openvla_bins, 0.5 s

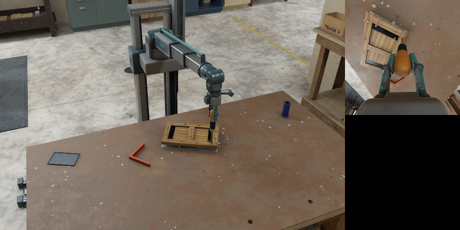R 207 8 1723, 2 83 56, 34 52 -78, 34. Base. Camera 1209, -2 -83 -56

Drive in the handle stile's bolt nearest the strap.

128 133 132 128 128 128 0 128 128 128
